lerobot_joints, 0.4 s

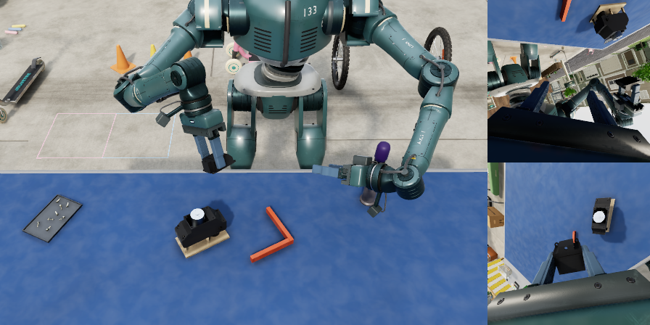R joints 61 39 -37 107 -115 101 95, 521 -188 306, 39 23 -89, -64 -62 -45, 47. L joints 83 31 -102 59 -18 90 36, 477 89 229, -53 -77 -35, 55 -63 55, 73. Torso joints 408. Base. Camera 1232 -108 1035, -69 -1 -72, 0 100 -1
{"right_j1.pos": 60.7, "right_j2.pos": 39.3, "right_j3.pos": -37.1, "right_j4.pos": 107.0, "right_j5.pos": -115.4, "right_j6.pos": 101.1, "right_j7.pos": 95.4, "right_grip.pos": 43, "left_j1.pos": 83.2, "left_j2.pos": 30.5, "left_j3.pos": -102.3, "left_j4.pos": 58.7, "left_j5.pos": -17.7, "left_j6.pos": 89.7, "left_j7.pos": 36.4, "left_grip.pos": 66, "t1.pos": 408.0, "forward.pos": 0.0, "left.pos": 0.0, "turn_left.pos": 0.0}

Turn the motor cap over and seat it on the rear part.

{"right_j1.pos": 62.9, "right_j2.pos": 39.5, "right_j3.pos": -48.0, "right_j4.pos": 94.6, "right_j5.pos": -114.0, "right_j6.pos": 103.0, "right_j7.pos": 96.6, "right_grip.pos": 38, "left_j1.pos": 83.2, "left_j2.pos": 30.6, "left_j3.pos": -102.3, "left_j4.pos": 58.7, "left_j5.pos": -17.7, "left_j6.pos": 89.7, "left_j7.pos": 36.5, "left_grip.pos": 66, "t1.pos": 407.3, "forward.pos": 0.0, "left.pos": 0.0, "turn_left.pos": 0.0}
